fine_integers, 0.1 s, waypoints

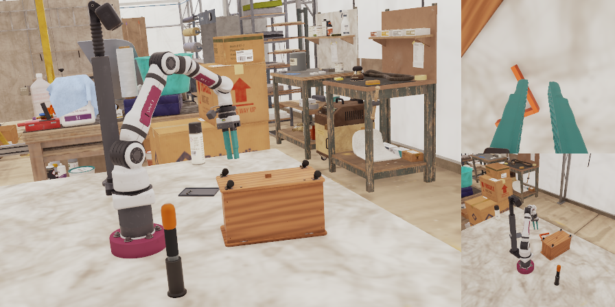R 366 203 194, 2 -18 -98, -49 85 -16, 23. Camera -60 -1504 608, 23 95 -22, 96 -25 -8
36604,20287,19443,7969,-29988,2758,2299

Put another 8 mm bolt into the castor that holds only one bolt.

36267,23439,18330,9695,-29428,2569,2599
